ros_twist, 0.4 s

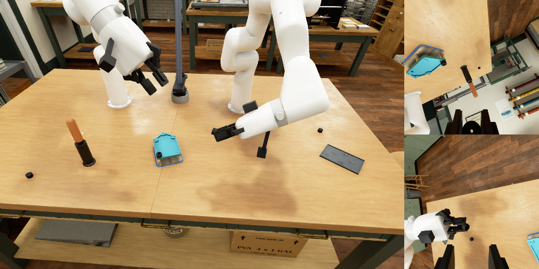R 586 37 1168, 24 60 -77, -13 -76 -63, 38. L 583 224 1007, 1 -88 -48, 89 -21 39, 20. Camera 1093 190 1427, -76 -5 -64, -7 100 1

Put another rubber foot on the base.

right_twist: {linear: {x: 0.002, y: 0.002, z: 0.000}, angular: {x: 0.00, y: 0.01, z: 0.00}}
right_gripper: {position: 0.038}
left_twist: {linear: {x: -0.016, y: -0.152, z: 0.114}, angular: {x: -0.83, y: 1.11, z: 0.33}}
left_gripper: {position: 0.000}
